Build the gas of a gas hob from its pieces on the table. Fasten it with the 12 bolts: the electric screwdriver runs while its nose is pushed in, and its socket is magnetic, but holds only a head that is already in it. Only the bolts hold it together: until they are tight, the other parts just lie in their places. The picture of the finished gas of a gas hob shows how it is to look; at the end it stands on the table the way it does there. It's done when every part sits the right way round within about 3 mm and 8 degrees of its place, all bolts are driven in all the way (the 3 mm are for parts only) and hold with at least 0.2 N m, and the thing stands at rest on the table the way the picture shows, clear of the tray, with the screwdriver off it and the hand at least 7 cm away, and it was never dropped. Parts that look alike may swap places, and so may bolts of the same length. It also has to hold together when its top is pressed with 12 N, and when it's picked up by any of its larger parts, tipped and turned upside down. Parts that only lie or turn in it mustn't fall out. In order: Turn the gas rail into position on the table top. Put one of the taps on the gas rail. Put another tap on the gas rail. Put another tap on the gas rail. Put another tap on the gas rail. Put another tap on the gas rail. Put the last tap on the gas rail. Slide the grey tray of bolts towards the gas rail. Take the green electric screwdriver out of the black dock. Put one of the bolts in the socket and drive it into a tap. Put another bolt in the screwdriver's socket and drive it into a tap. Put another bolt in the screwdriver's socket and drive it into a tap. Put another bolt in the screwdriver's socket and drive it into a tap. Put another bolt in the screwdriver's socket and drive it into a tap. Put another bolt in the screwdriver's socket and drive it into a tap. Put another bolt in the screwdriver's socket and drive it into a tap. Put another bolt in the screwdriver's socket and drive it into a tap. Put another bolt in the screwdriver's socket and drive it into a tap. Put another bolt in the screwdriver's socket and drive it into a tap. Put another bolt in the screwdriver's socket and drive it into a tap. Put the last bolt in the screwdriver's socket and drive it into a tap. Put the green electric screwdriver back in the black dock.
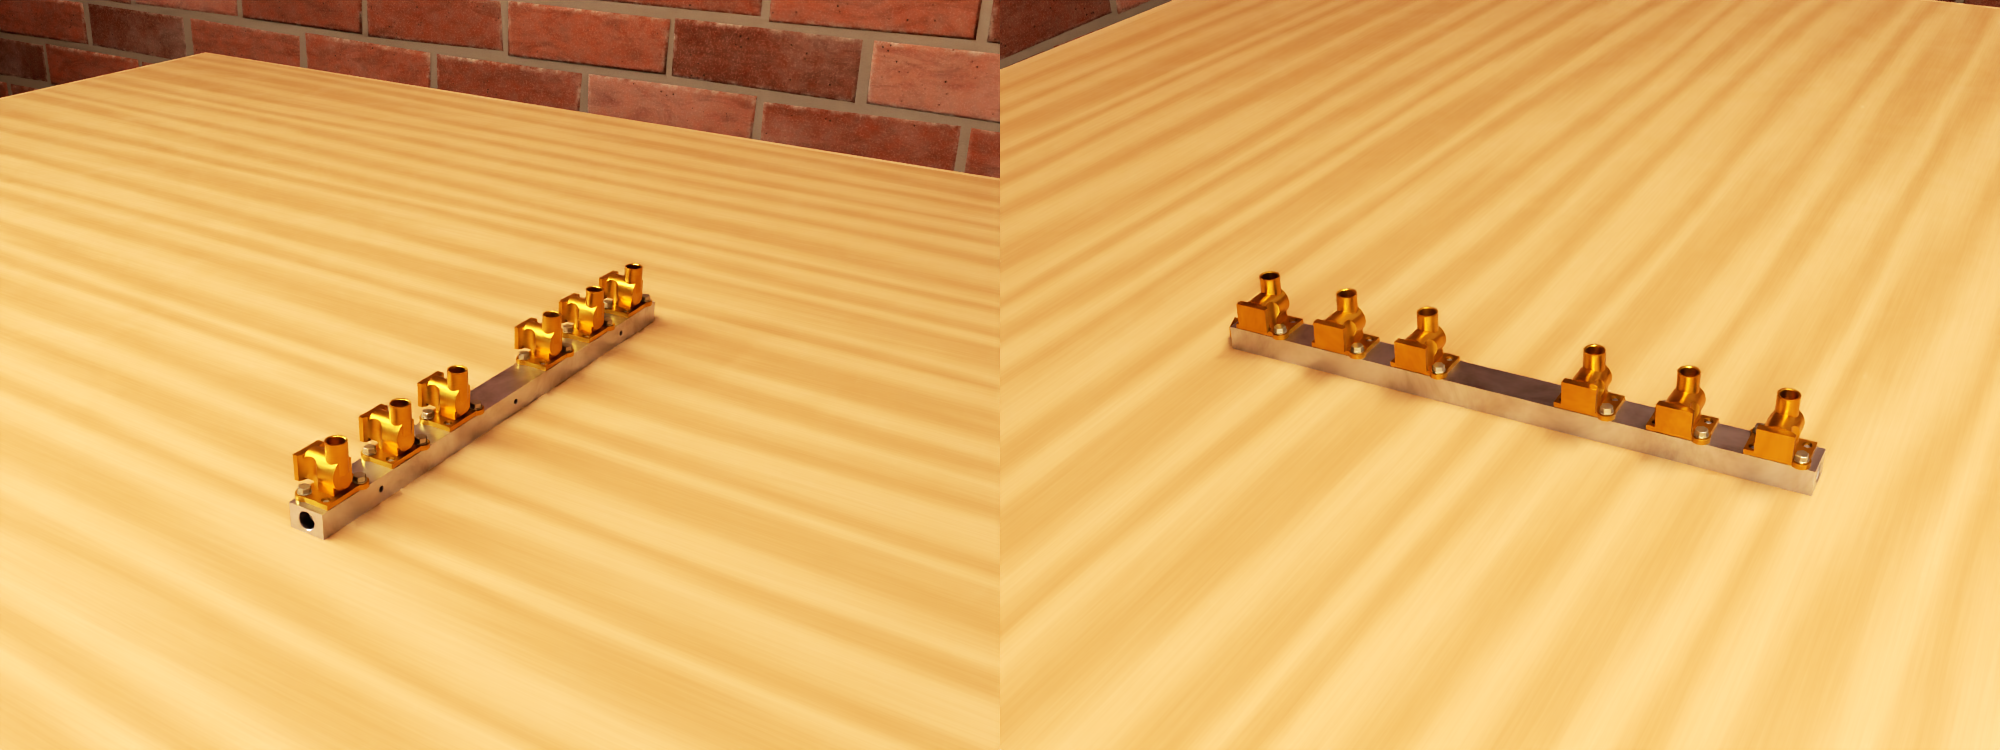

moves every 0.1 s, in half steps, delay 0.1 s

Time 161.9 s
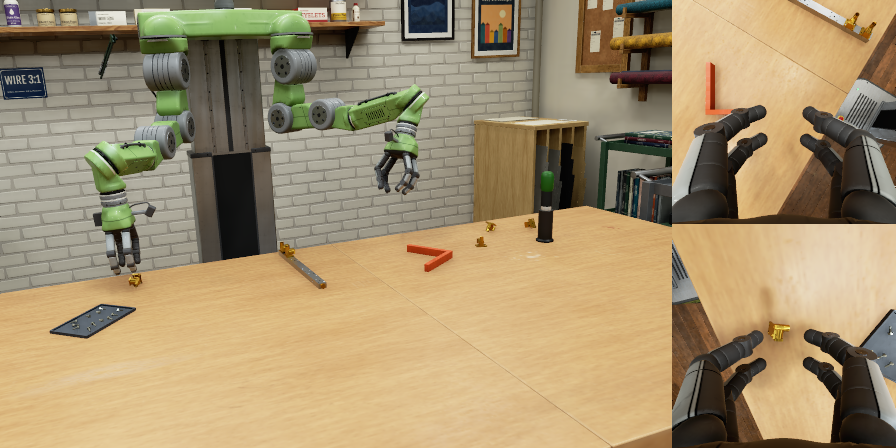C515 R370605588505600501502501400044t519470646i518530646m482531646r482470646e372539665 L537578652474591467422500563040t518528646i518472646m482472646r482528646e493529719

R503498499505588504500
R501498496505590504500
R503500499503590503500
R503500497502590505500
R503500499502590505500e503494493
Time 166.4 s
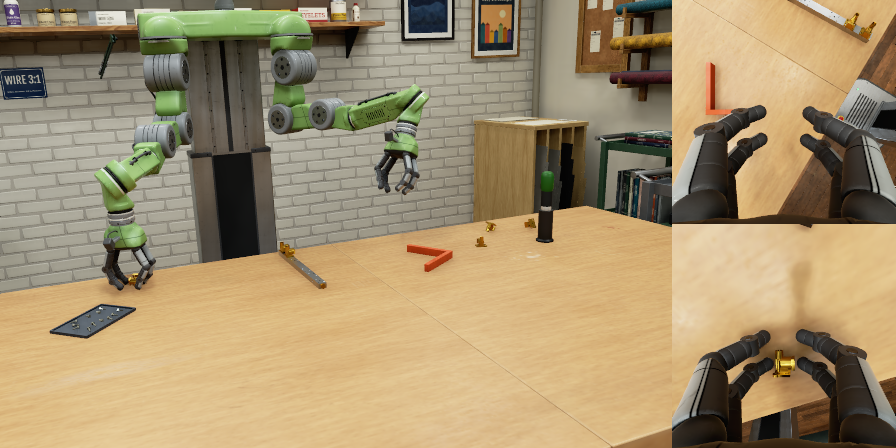C515 R372616586501600503400501506026t519478646i518520647m482523646r482480647e373539660 L537578653474591467422500563040t518528646i518472646m482472646r482528646e493529719

Rt500504500i500495500m500496500r500505500
Rt500504500i500495500m500496500r500506500
Rt500504500i500495500m500501500r500501500
R499500502t500504500i500495500m500501500r500500499
Rt500504500i500495500
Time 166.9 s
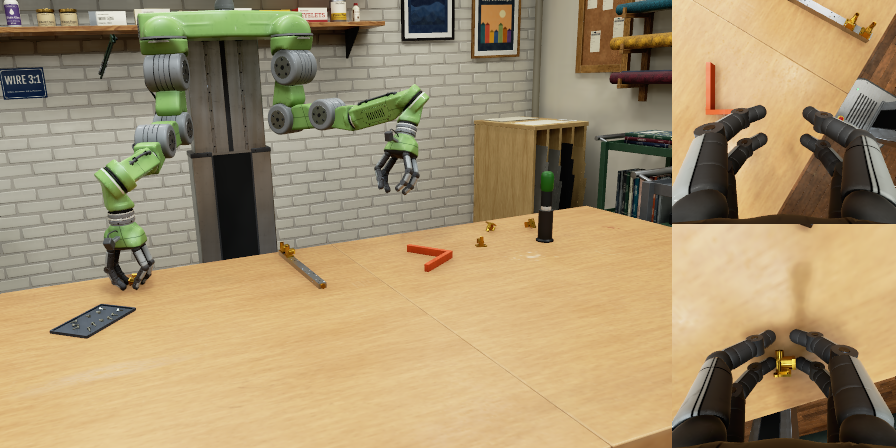C515 R372616586501600503400501506013t519484646i518514647m482521647r482483647e373539660 L537578653474591467422500563040t518528646i518472646m482472646r482528646e493529719

Rt500504500i500495500
Rt500504500i500494500
Rt500504500i500494500m500499500
Rt500504500
Rt500504500
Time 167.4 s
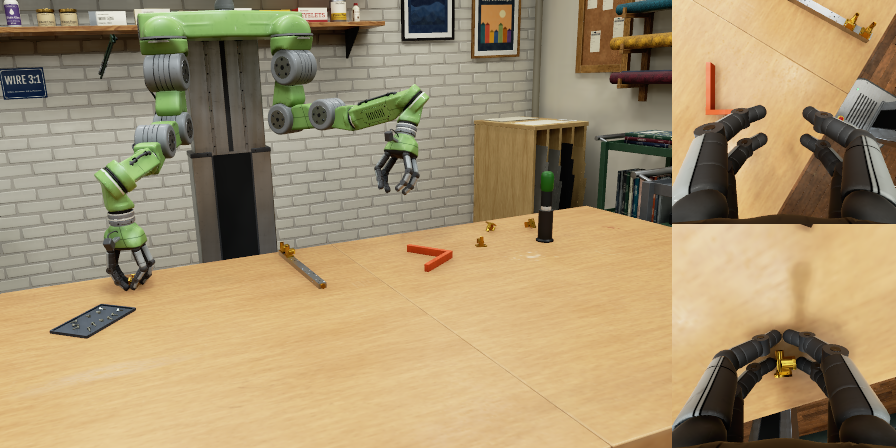C515 R372616586501600503400501506000t519491647i518506647m482521647r482482647e373539660 L537578653474591467422500563040t518528646i518472646m482472646r482528646e493529719

Rt500505500
Rt500502499i500495498m500496499r500504499
Rt500507496i500486493m500487496r500512496
Rt500512493i500478488m500479492r500520492
Rt500516491i500475485m500475489r500524489
hold
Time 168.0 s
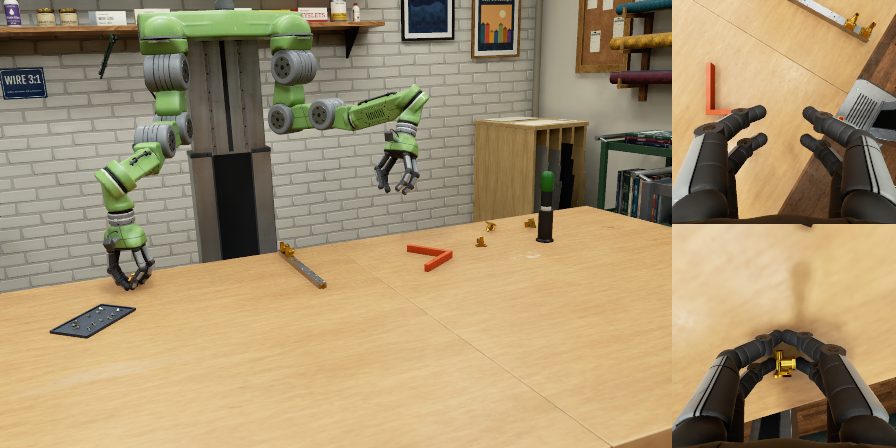C515 R372616586501600504400501506000t519493646i518504647m482519646r482484646e373539660 L537578653474591467422500563040t518528646i518472646m482472646r482528646e493529719

Rt500515492
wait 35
R499498502
R499484502e501502503
R499466502
R500452496491496496500
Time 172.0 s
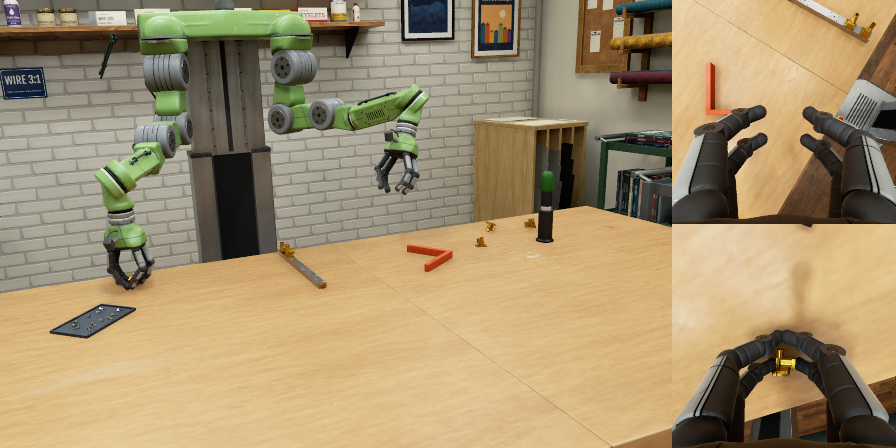C515 R372614586501600503400501506000t519494646i518504646m482518646r482485646e373539661 L537578653474591467422500563040t518528646i518472646m482472646r482528646e493530719

R499446485478490489500
R497460469459480478500
R497482454443470469500
R495496453431466467500
R494498459426466469500
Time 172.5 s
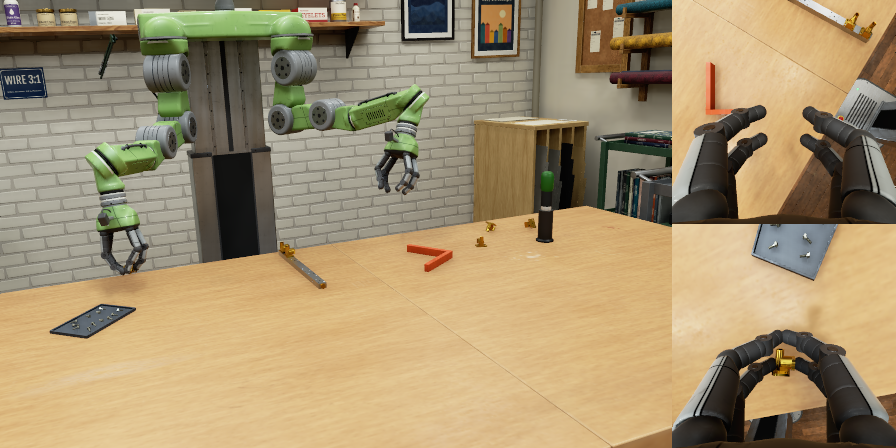C515 R372605578520594473402516486000t519494646i518504646m482518646r482485646e370544673 L537578653473591467422500563040t518528646i518472646m482472646r482528646e493530719

R495496481423470472500
R497496503420472473500
R497498529420476475500
R497500546420482480500
R497504552429486483500
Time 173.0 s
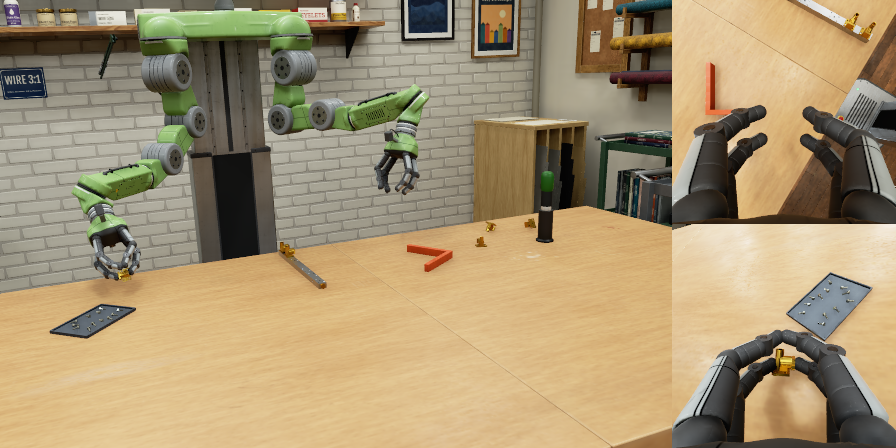C515 R372603575548557433414517452000t519494646i518504646m482518646r482485646e369556688 L537578653473591467422500563040t518528646i518472646m482472646r482528646e493530719

R498506549441490486500
R498516533459492490500
R497530518474496494500
R499538508486498497500
R500538504
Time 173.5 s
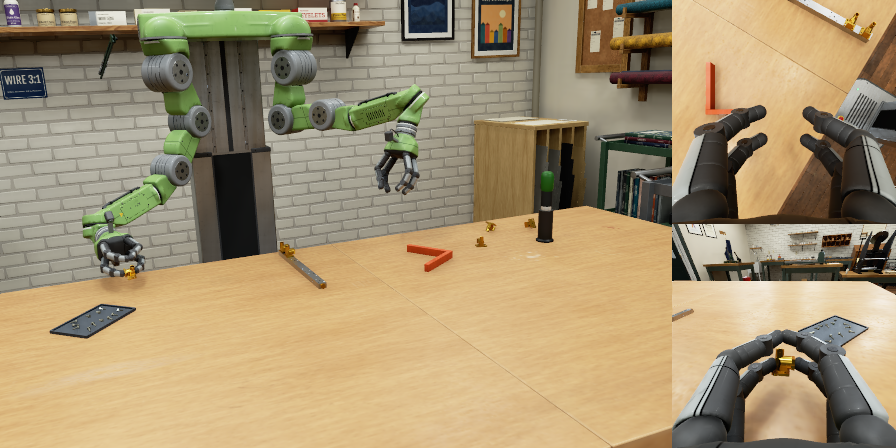C515 R372606584558517421419500441000t519494646i518504646m482518646r482485646e370566696 L537578653473591467422500563040t518528646i518472646m482472646r482528646e493530719

R498528506
R496518509
R496512511
R496508509
R497508507
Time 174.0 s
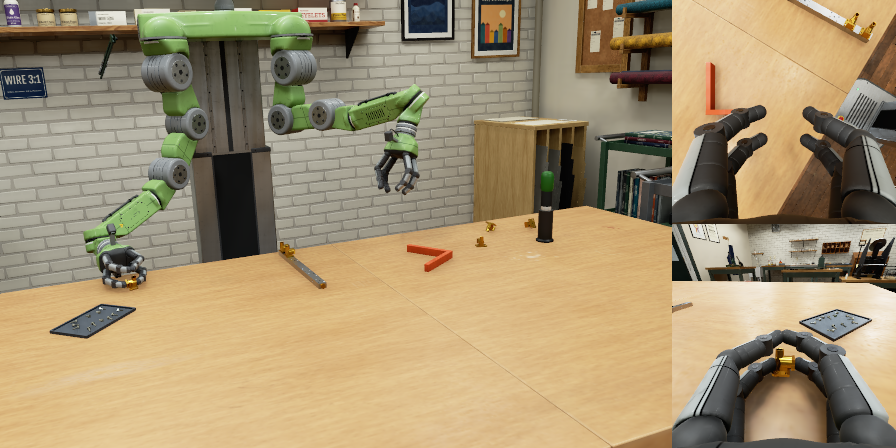C515 R372612586559515421420499440000t519494646i518504646m482518646r482485646e370567695 L537578653474591467422500563040t518528646i518472646m482472646r482528646e493530719

hold
Rt500508495i500484490m500483493r500516493
Rt500492499i500505498m500498498r500501498
Rt500479501i500523501m500510501r500487501
Rt500478501i500527501m500513501r500485501
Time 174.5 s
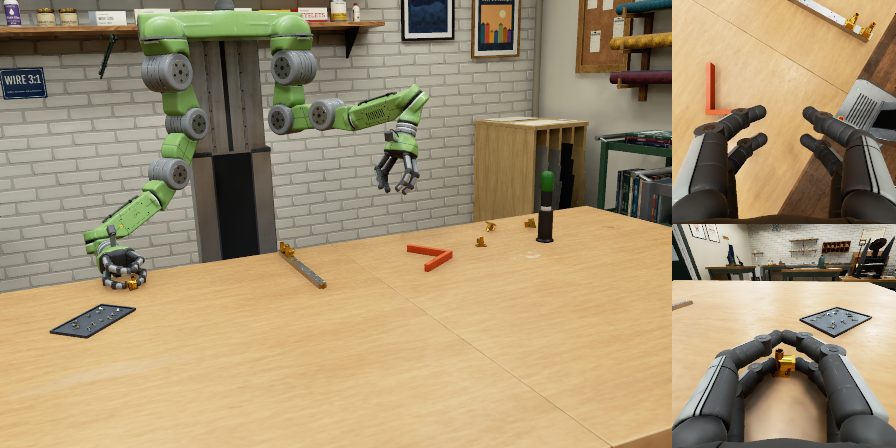C515 R371613587559516421420499440000t519491645i518503645m482518646r482484646e370567695 L537578653474591467422500563040t518528646i518472646m482472646r482528646e493530719

Rm500514501r500484501
Ri500511500m500507500r500493500
Rm500502500
Rr500501500
hold
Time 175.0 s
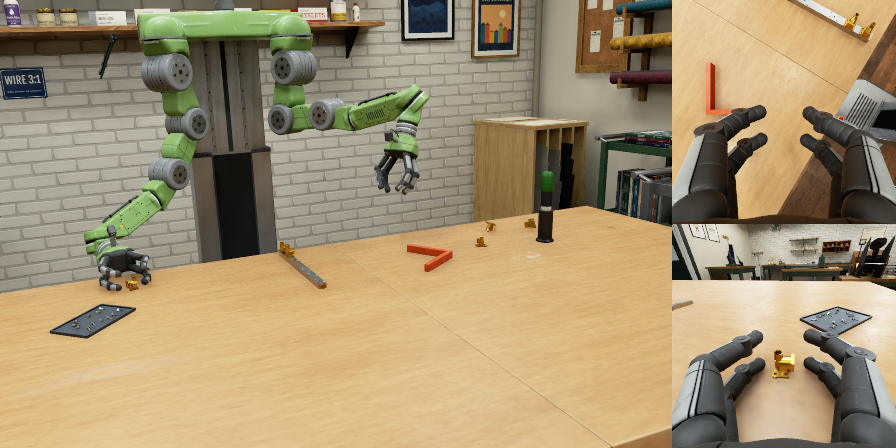C515 R371613587559516421420499440045t519470646i518530646m482531646r482469647e370567695 L537578653474591467422500563040t518528646i518472646m482472646r482528646e493530719

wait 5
R499492502
R498474499
R497456497504500501500
R497442492512500509500
R498444478525498518500
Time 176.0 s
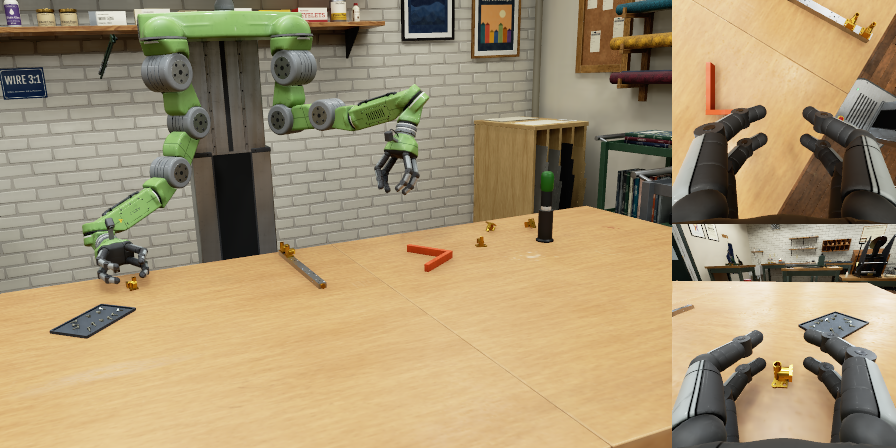C515 R371607586558518421420500441045t519470646i518530646m482531646r482469647e370566697 L537578653474591467422500563040t518528646i518472646m482472646r482528646e493530719

R500466457545498533500
R500488444560498545500
R498496450566500551500
R497500469570500553500
R497500497570502553500
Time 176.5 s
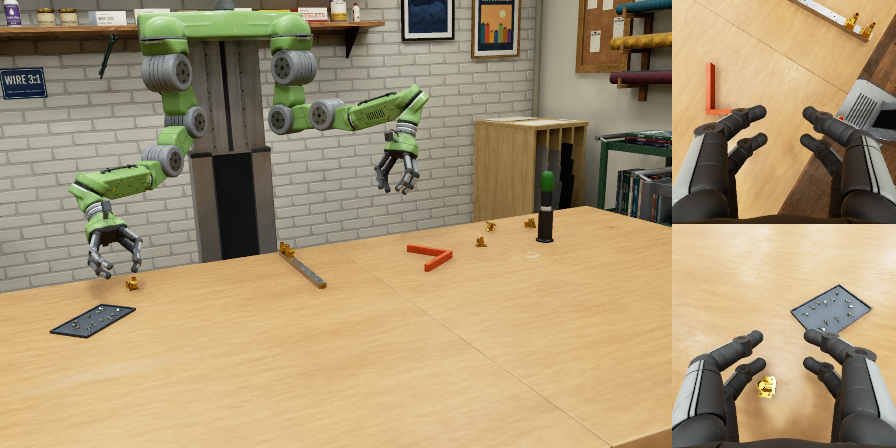C515 R371603575544569442421500439045t519469646i518530646m482531646r482469647e368556687 L537578652474591467422500563040t518528646i518472646m482472646r482528646e493530719

R498500521568502552500
R501500541566500551500
R503500548561498547500
R502502546551500539500
R503504537542500529500
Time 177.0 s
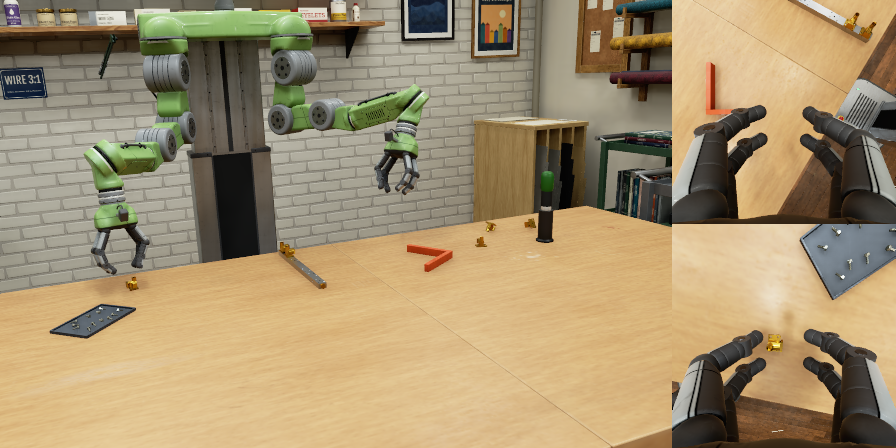C515 R370604583505600492421499439045t519469646i518530646m482531646r482469647e371542667 L537578653474591467422500563040t518528646i518472646m482472646r482528646e493530719

R502504529531500520500
R499502519519498512500
R498502510509500505500
hold
hold
